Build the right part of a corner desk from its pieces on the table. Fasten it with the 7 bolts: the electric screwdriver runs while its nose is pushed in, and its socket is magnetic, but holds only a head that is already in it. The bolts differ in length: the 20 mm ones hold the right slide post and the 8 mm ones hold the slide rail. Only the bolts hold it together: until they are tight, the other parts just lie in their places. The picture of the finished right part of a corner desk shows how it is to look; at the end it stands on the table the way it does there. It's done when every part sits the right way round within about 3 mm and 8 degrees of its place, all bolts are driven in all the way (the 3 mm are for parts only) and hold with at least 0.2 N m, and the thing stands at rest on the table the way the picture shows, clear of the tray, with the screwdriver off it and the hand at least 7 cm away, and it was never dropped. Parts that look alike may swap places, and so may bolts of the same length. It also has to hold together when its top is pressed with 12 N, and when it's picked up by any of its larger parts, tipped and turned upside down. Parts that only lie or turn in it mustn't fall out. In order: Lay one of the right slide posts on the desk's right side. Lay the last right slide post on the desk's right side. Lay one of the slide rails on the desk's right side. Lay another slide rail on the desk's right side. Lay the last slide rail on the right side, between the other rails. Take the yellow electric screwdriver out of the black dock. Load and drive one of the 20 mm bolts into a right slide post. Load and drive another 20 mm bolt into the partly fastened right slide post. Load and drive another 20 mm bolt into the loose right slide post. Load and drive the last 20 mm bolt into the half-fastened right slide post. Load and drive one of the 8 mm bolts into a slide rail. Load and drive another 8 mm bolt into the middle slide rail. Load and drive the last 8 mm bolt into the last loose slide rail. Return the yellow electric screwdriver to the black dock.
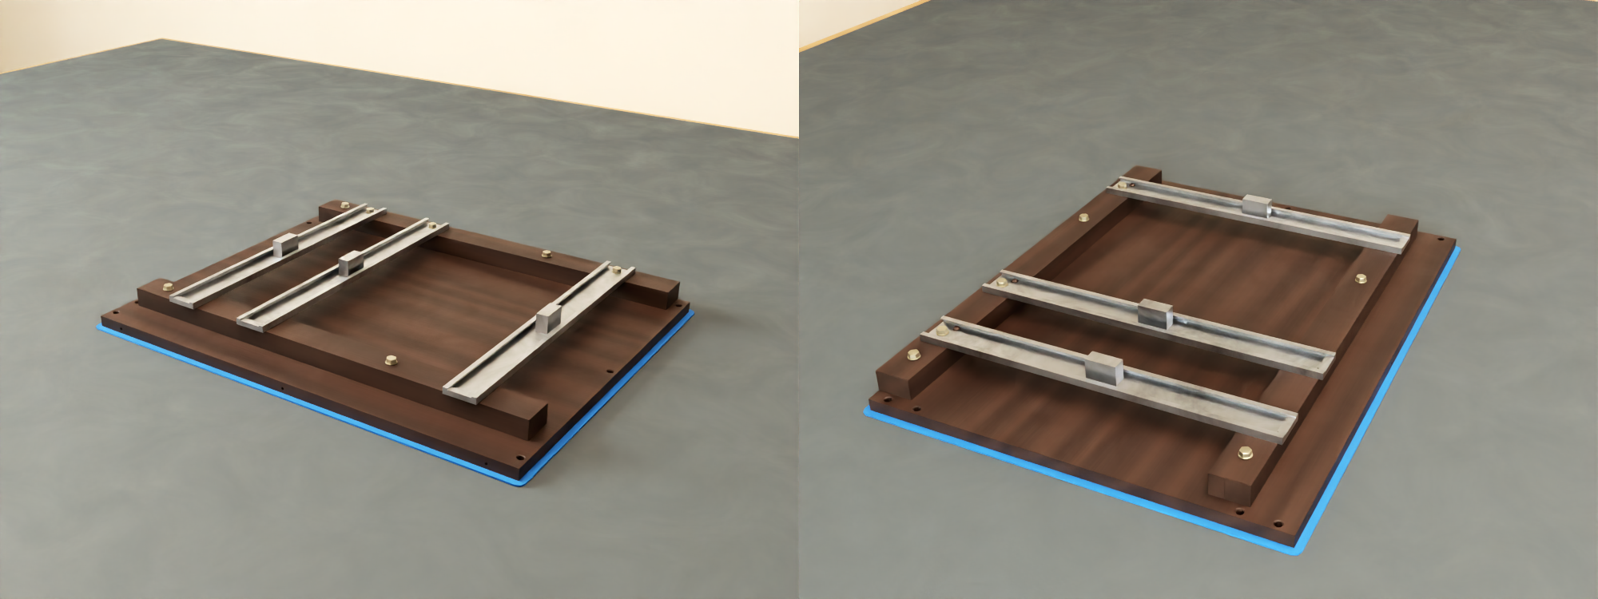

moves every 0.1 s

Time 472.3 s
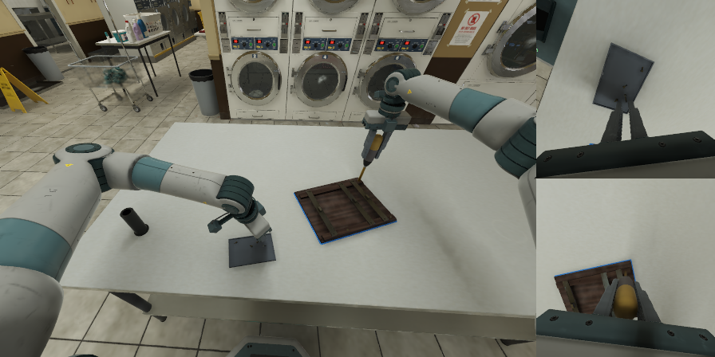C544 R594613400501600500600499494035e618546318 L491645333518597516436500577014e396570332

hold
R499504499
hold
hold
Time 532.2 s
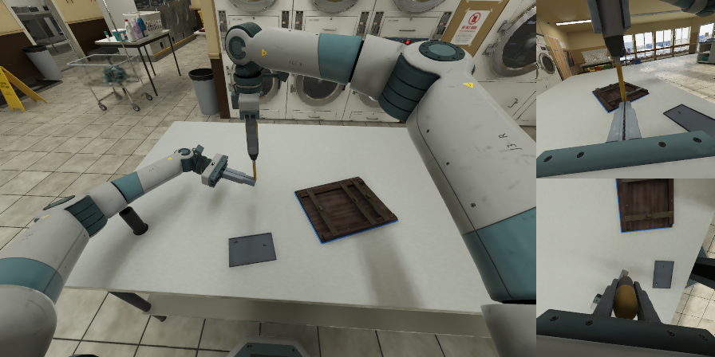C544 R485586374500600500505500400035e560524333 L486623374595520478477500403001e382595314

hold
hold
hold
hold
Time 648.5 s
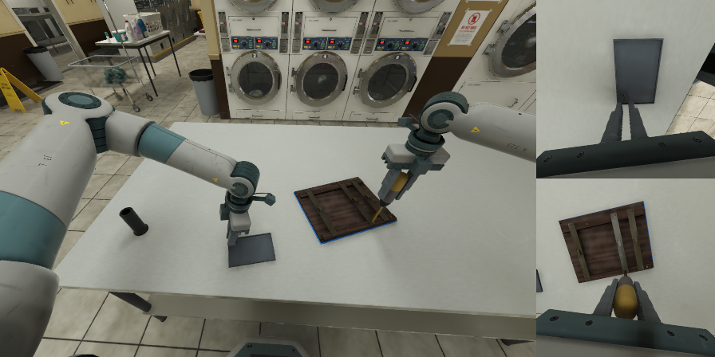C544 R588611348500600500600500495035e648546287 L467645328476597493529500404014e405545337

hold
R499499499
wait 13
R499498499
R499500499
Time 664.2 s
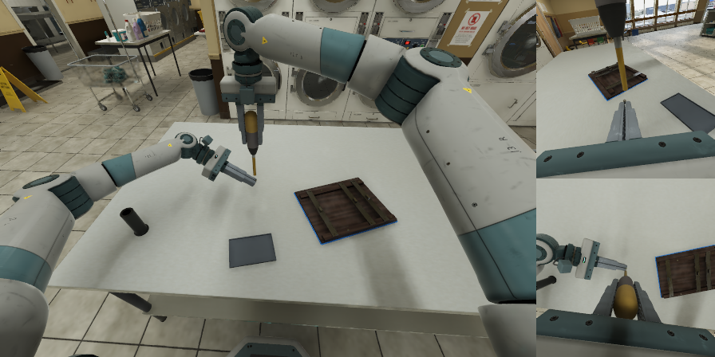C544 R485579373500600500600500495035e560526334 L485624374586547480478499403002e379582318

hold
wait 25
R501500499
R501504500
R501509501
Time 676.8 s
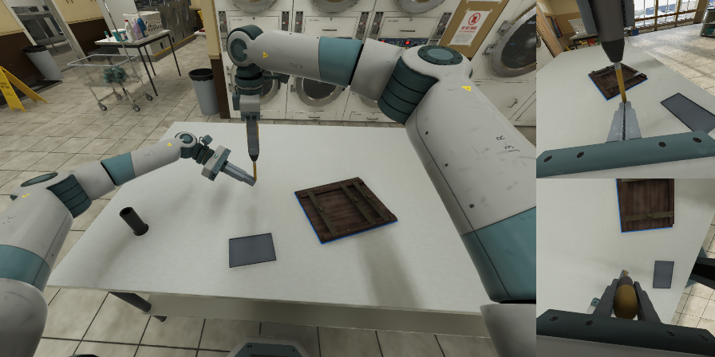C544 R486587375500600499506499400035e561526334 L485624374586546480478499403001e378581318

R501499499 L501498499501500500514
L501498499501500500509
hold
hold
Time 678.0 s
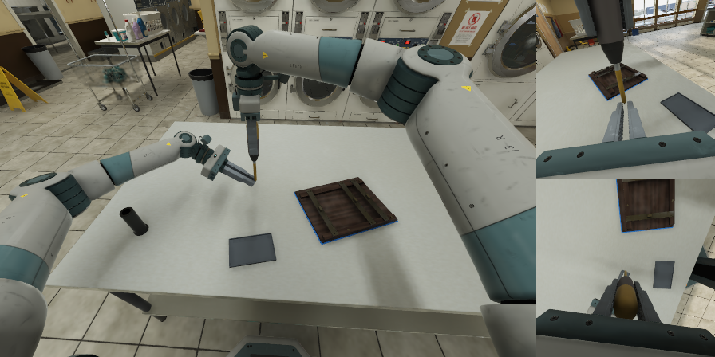C544 R486587375500600500506500400035e561525334 L485623374586547480478500403011e378580318

R514493492500493500500 L481491497501500507508
R525494485500486500500 L474490493503500512500
R537498477500478500500 L465489486505500518512
R547502470500471500500 L458488479506500525500
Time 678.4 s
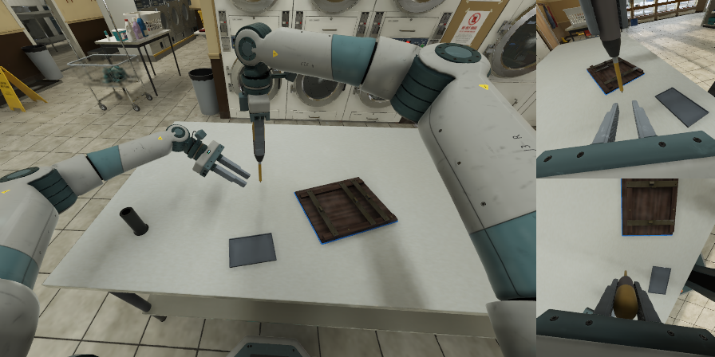C544 R492586371500600500518500402035e568525333 L477621373581556481477500403031e373574316

R554506466500467500500 L454489474507500530512
R558509466499464500500 L454489471507500533500
R561511466499463500500 L454490470507501534513
R561513464499463500500 L453490471507501534500e489452493
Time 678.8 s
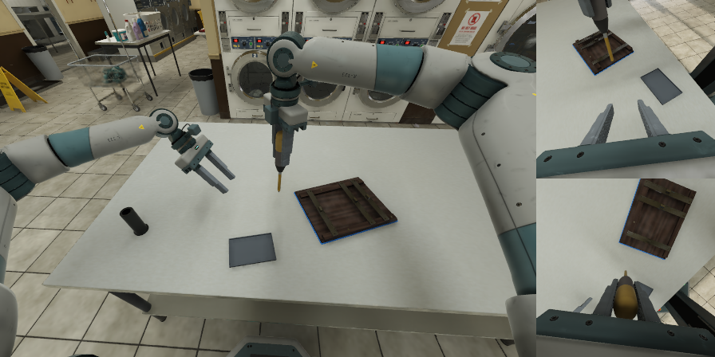C544 R509589362500600501553501415035e588528330 L462618365558580487478500403056e364558312

R561513462499463499500 L451489472508501534512
R561513461499463499500 L450487471508500534500
R560514461499462499500 L453487471508500533509
R560513463499462500500 L458487474507500530500
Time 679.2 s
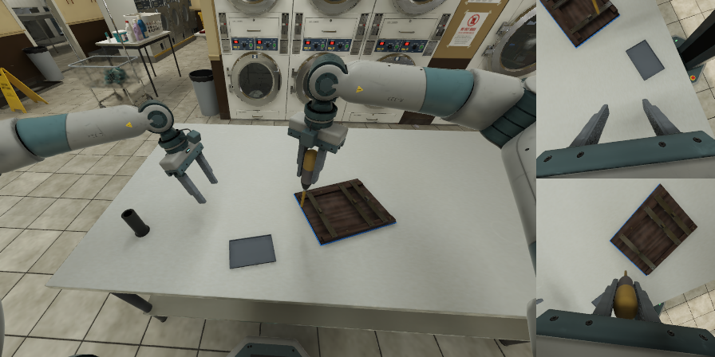C544 R528596350500600500582500443035e608534323 L447617356525597494478500403077e361548309

R560514465499463500500 L466488479505500525503
R558515467499465500500 L475490484503500519500
R552517471500469500500 L484493489502500512500
R542519477500475500500
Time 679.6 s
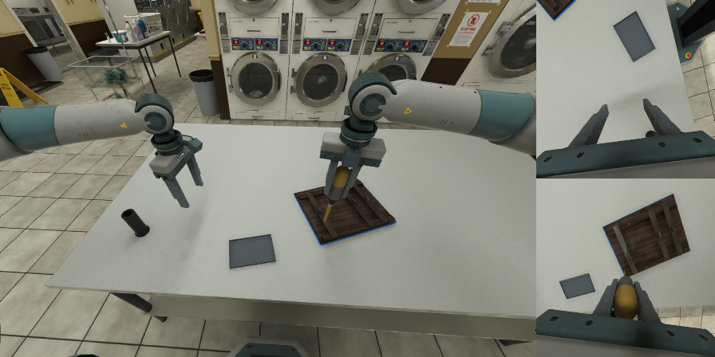C544 R546601340500600500598500479035e626540312 L437614350502600500478500402080e361542309

R529518484500483499500
R516514490499490499500 L499499498
R507509495
R502504498500498500500
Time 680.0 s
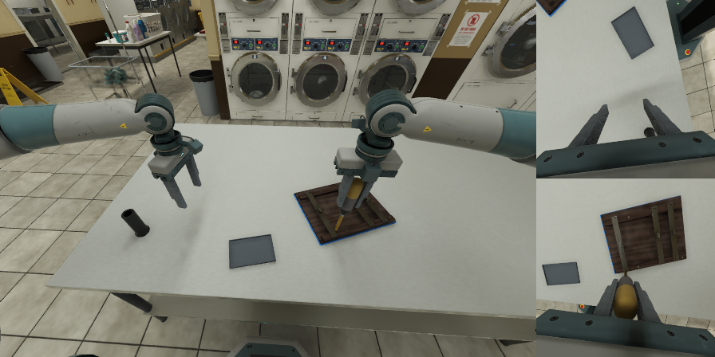C544 R553607336500600500600500494035e632544307 L437613350500600500478500403080e361541309

hold
hold
hold
hold
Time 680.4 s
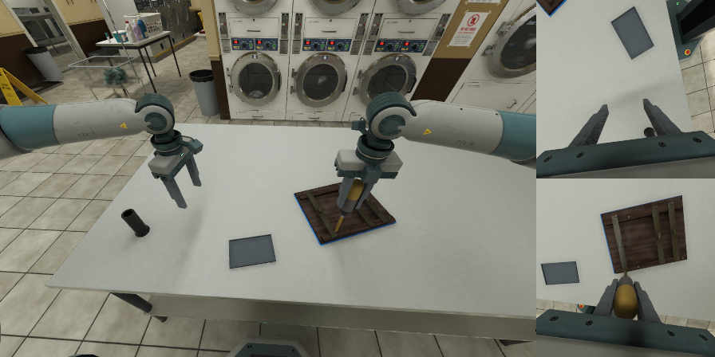C544 R553607336500600500600500495035e633544306 L437613350500600500478500403080e361541310

hold
hold
hold
hold
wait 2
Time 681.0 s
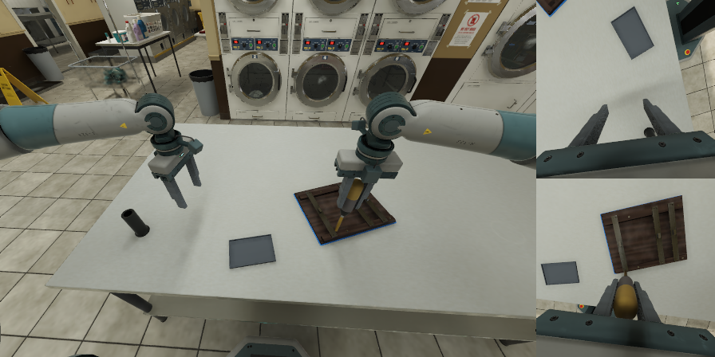C544 R553607336500600500600500495035e633544306 L437613350500600500478500403080e361541310

hold
hold
hold
hold
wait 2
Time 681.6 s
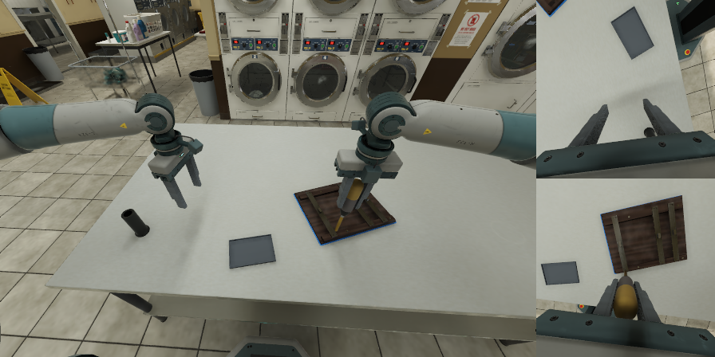C544 R553607336500600500600500495035e633544306 L437613350500600500478500403080e361541310

hold
hold
hold
hold
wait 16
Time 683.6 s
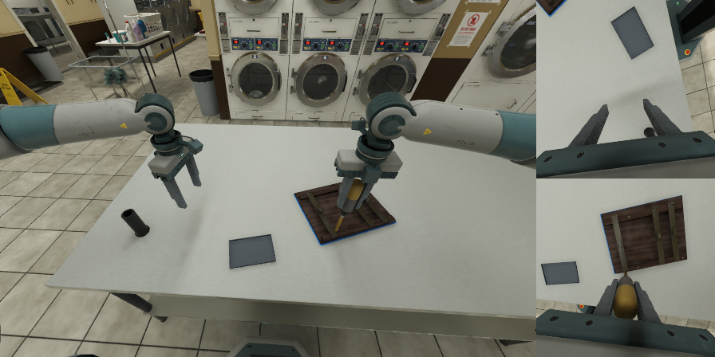C544 R553607336500600500600500495035e633544306 L437613350500600500478500403080e361541309

hold
hold
hold
hold
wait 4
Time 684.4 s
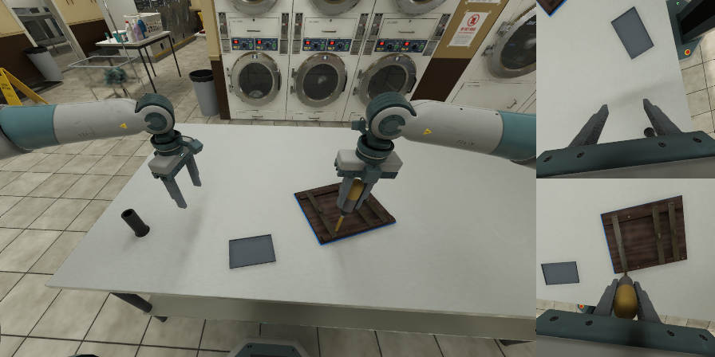C544 R553607336500600500600500495035e633544306 L437613350500600500478500403080e361541309

hold
hold
hold
hold
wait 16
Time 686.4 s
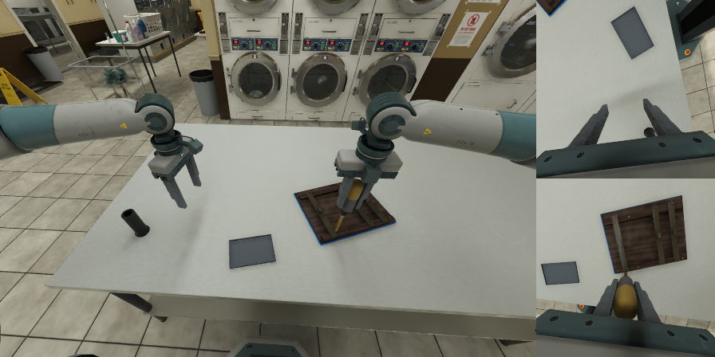C544 R553607336500600500600500495035e633544306 L437613350500600500478500403080e361541309

hold
hold
hold
hold
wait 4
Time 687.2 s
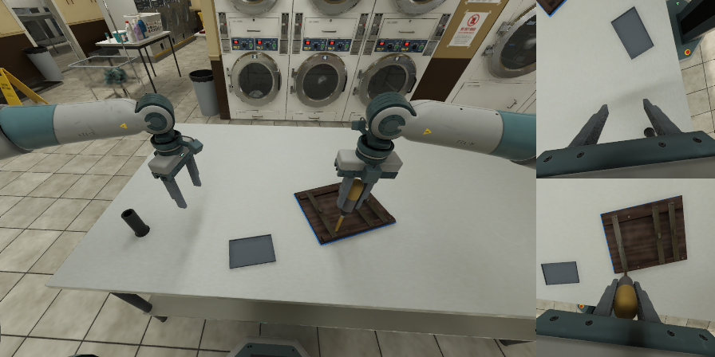C544 R553607336500600500600500495035e633544306 L437613350500600500478500403080e361541309

hold
hold
hold
hold
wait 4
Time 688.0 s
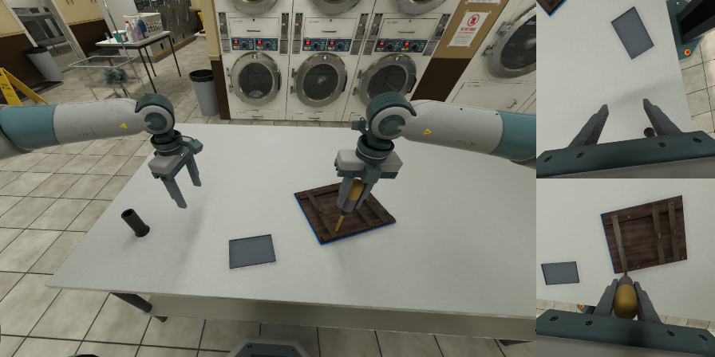C544 R553607336500600500600500495035e633544306 L437613350500600500478500403080e361541309

hold
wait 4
R500499499
R500501500
R500503500
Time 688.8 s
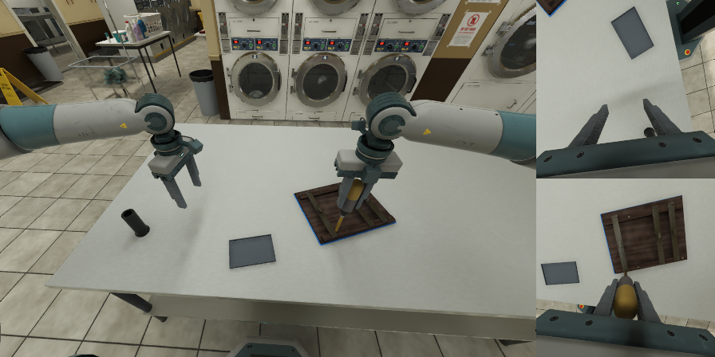C544 R553608336500600500600500495035e633545306 L437613350500600500478500403080e361541310

R500506500
R500507500
R500508499
R499507499
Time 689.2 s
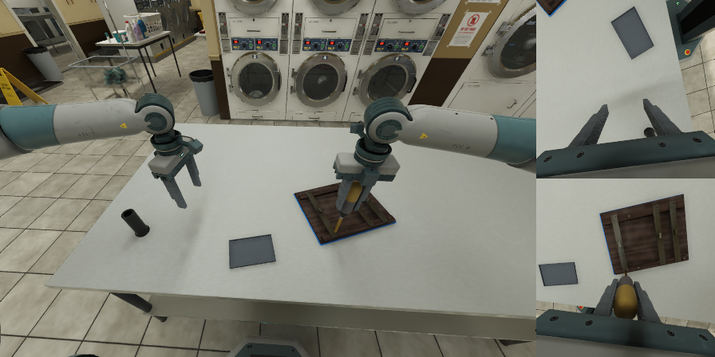C544 R553610337500600500600500495035e633546306 L437613350500600500478500403080e361541309

R499507498
R500505498
R500504498
R500503499
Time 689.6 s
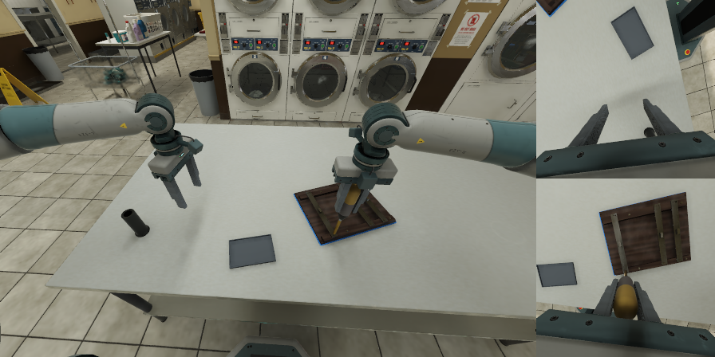C544 R553613336500600500600500495035e633548306 L437613350500600500478500403080e361541309

R500502499
R500501499
R500500499
hold
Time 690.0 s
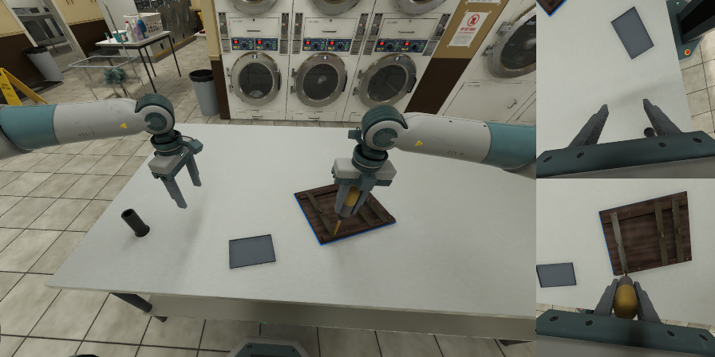C544 R553614336500600500600500495035e633548307 L437613350500600500478500403080e361541309

hold
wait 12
R500499499
R500501499
R500502499
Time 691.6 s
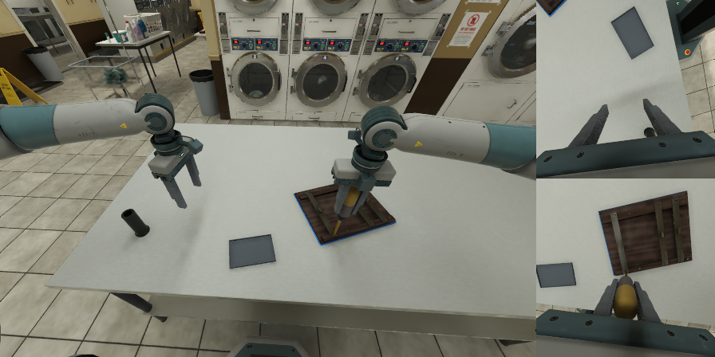C544 R553614336500600500600500495035e633548307 L437613350500600500478500403080e361541310

hold
R500500499
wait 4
R500501499
R500502499
R500503499
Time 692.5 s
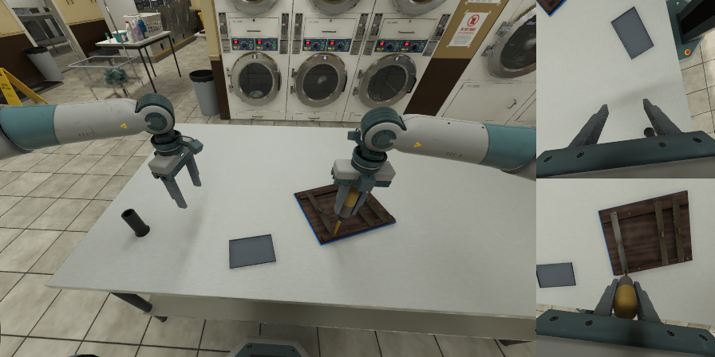C544 R553615336500600500600500495035e633549307 L437613350500600500478500403080e361541310

hold
hold
R500502499
R500503499
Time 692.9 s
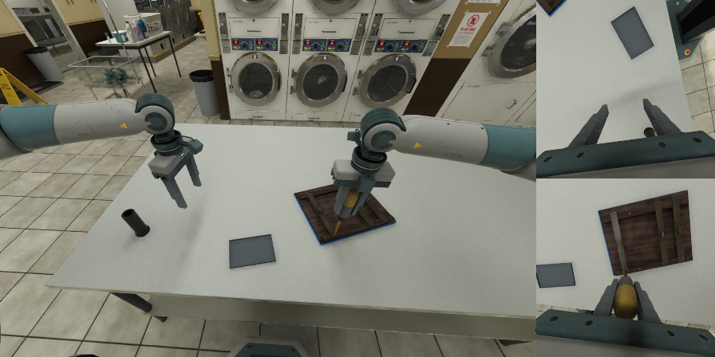C544 R553615336500600500600500495035e633549307 L437613350500600500478500403080e361541310

hold
R500503499
hold
R500503499
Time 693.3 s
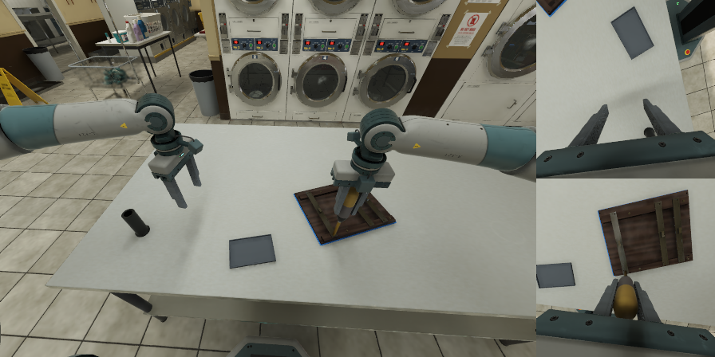C544 R553615336500600500600500495035e633549307 L437613350500600500478500403080e361541310

hold
hold
R500503499
hold
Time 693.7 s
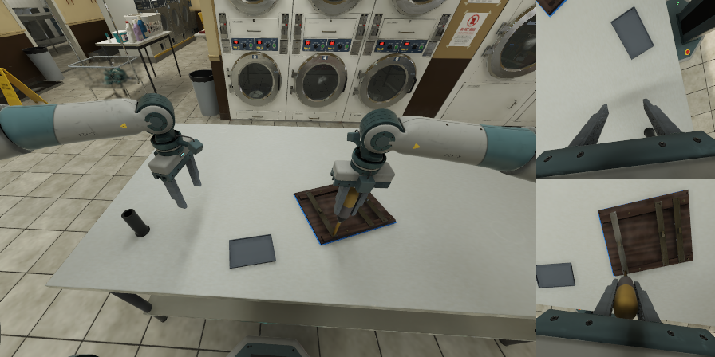C544 R553616336500600500600500495035e633549307 L437613350500600500478500403080e361541310

R500503499
hold
R500503499
hold
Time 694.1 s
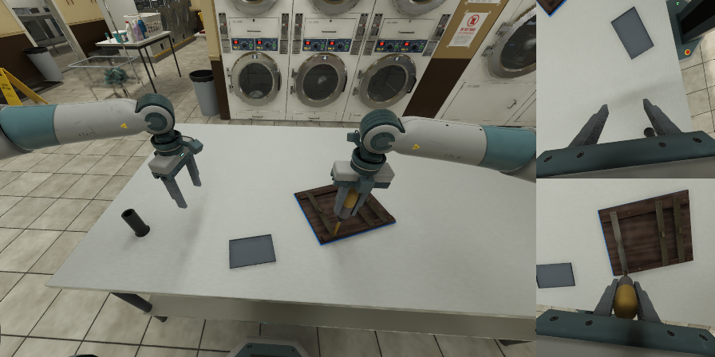C544 R553616337500600500600500495035e633550307 L437613350500600500478500403080e361541310

R500503499
hold
R500503499
hold
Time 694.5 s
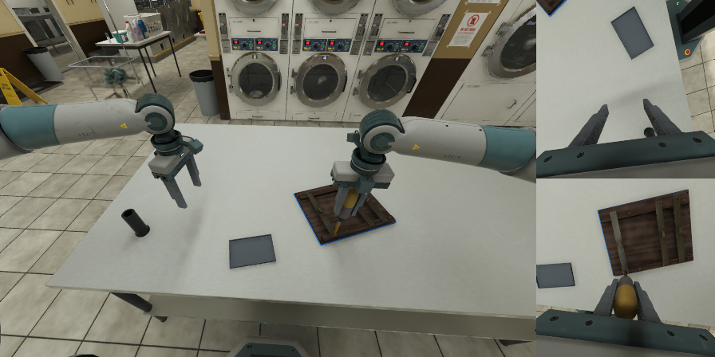C544 R553616337500600500600500495035e633550307 L437613350500600500478500403080e361541310

R500503499
hold
R500503499
hold
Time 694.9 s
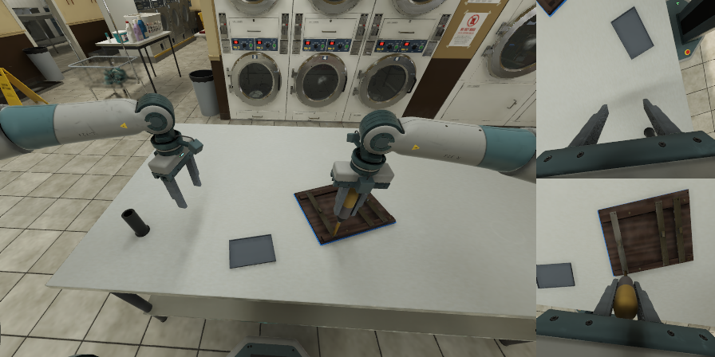C544 R553616337500600500600500495035e633550307 L437613350500600500478500403080e361541310

R500503499
R500503499
hold
hold
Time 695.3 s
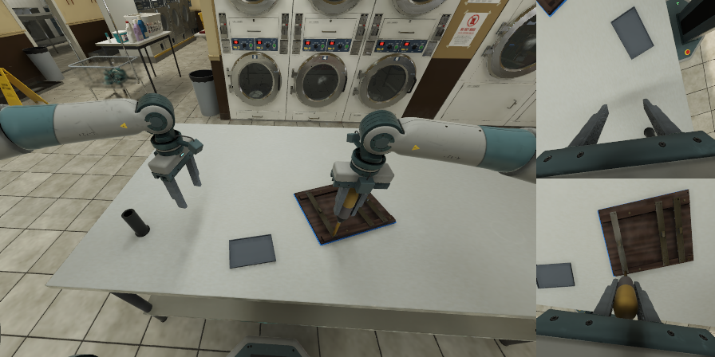C544 R553616337500600500600500495035e633550307 L437613350500600500478500403080e361541310

R500503499
hold
hold
R500504499
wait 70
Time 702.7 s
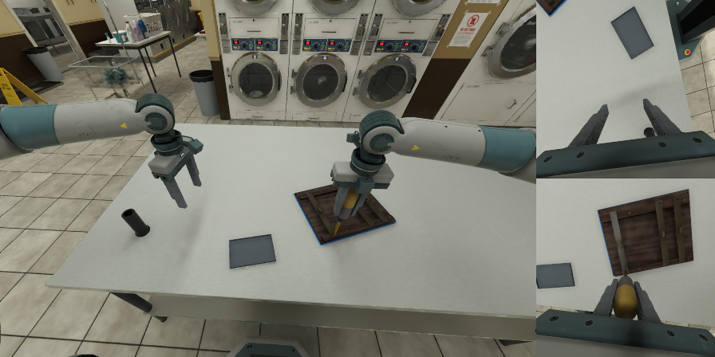C544 R553616337500600500600500495035e633550307 L437613350500600500478500403080e362541310

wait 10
R500503499
R500501498
R500498499
R500492499
R500483500
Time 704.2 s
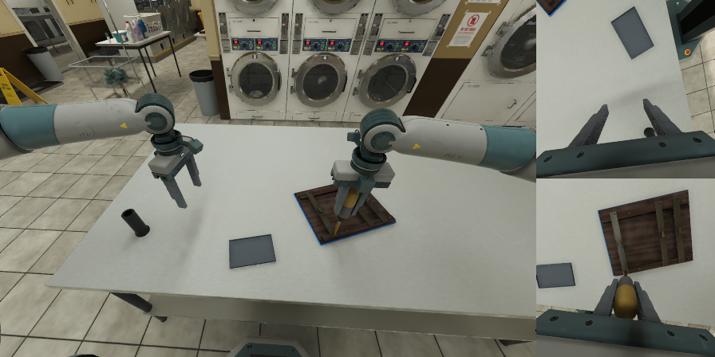C544 R553615336500600500600500495035e633549307 L437613350500600500478500403080e361541310

R499473500
R499459499
R498451498
R499448498
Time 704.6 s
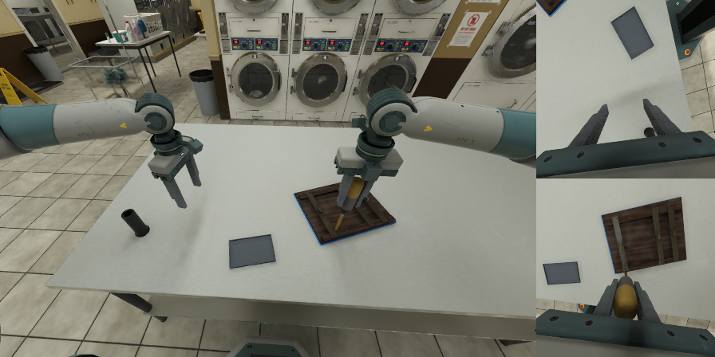C544 R553604336500600500600500495035e632544307 L437613350500600500478500403080e361541310

R500449499
R501453500
R501459500
R501468500
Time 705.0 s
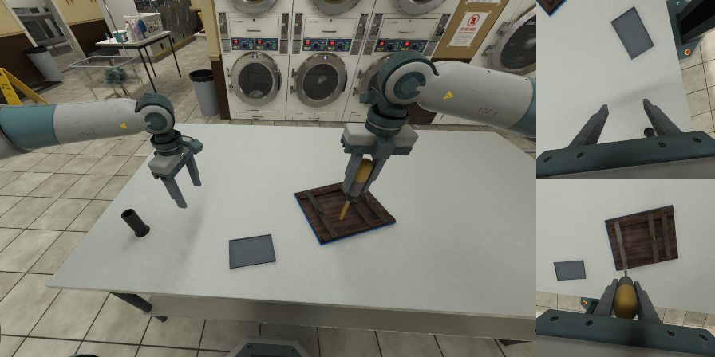C544 R553589337500600500600500495035e632537307 L437613350500600500478500403080e361541309

R500478500
R500487499
hold
L500499499
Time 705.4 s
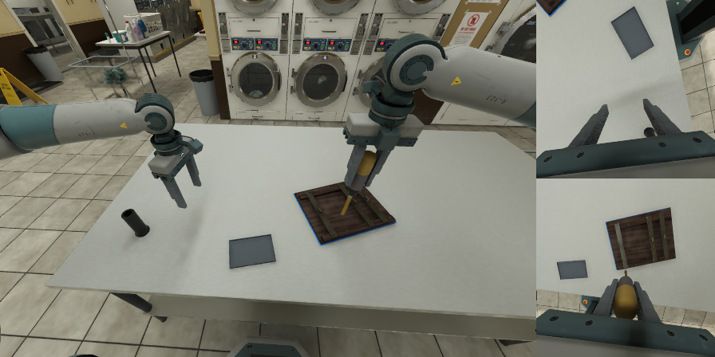C544 R553585337500600500600500495035e631534307 L437613350500600500478500403080e361541310

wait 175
B500501500
B500505500
B500512500
B500520500
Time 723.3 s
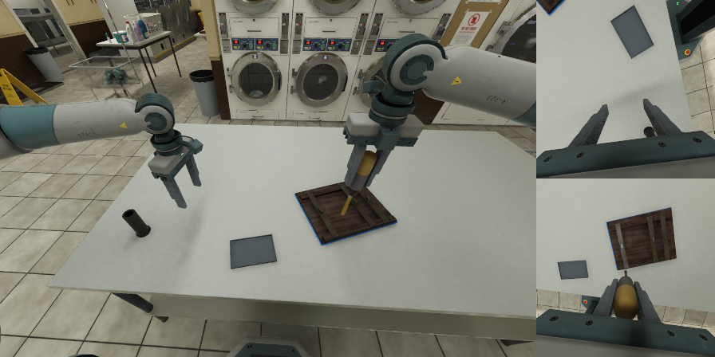C544 R553586337500600500600500495035e630534307 L436613350500600500478500403080e360541310

L497500499500500500500 B500528500
L497500499 B500536500
R498498499 B500543500
B500549500
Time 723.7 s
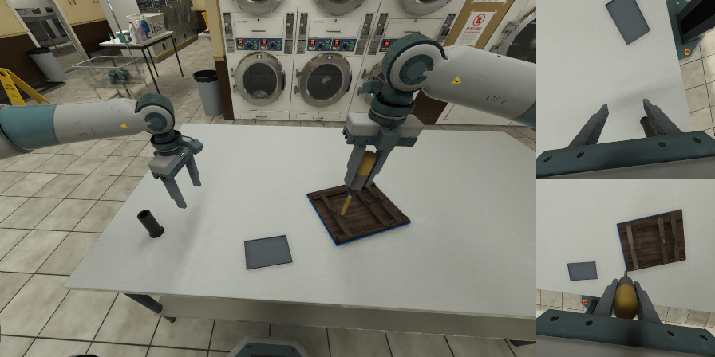C544 R553586337500600500600500495035e630534307 L436613350500600500478500403080e361541310

B500555500
B500561500
B500565500
B500569500
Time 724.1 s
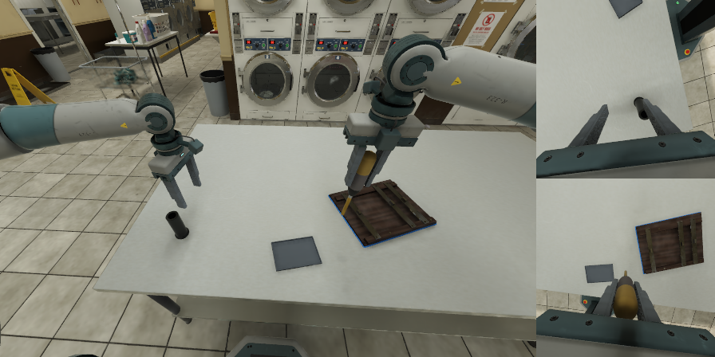C544 R553586337500600500600500495035e631534306 L436613350500600500478500403080e361541310

B501572500
B501574499
B500575500
B500576500
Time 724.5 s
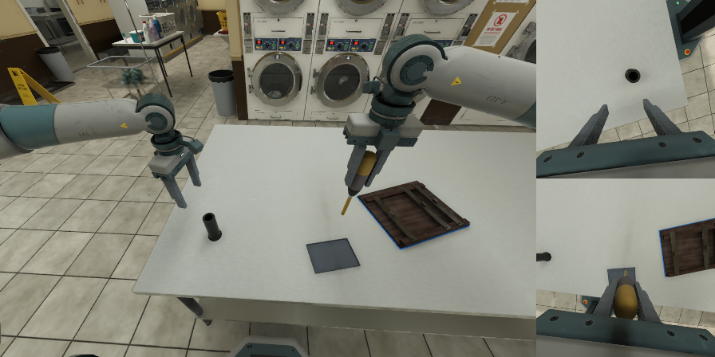C544 R553586337500600500600500495035e631534306 L437613350500600500478500403080e361541309

B500576500
B500575500
B500572500
B500569500
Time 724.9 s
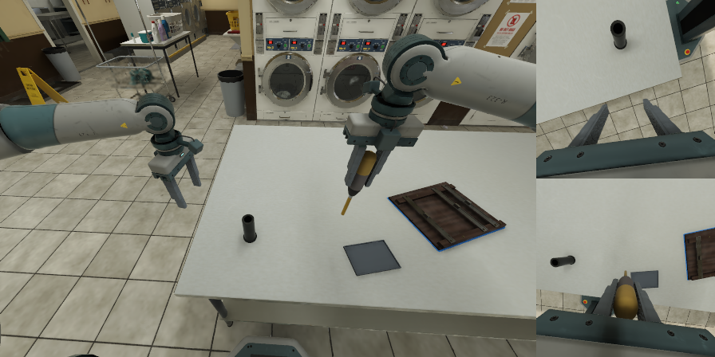C544 R553586337500600500600500495035e631534307 L437613350500600500478500403080e362541310

B500565500
B500561500
B500556500
B500550500
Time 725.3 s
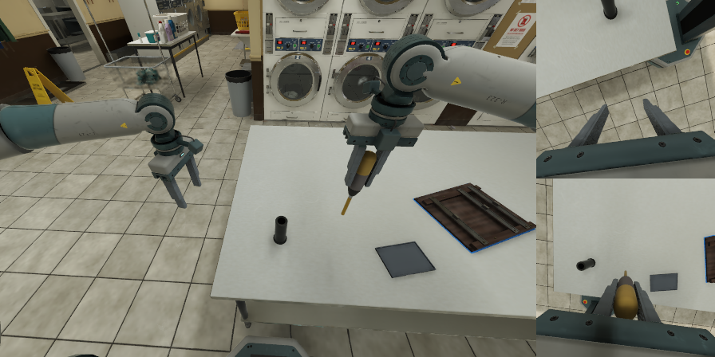C544 R553586337500600500600500495035e632534307 L437613350500600500478500403080e362541310

B500544500
B500537499
B500529499
B500521500
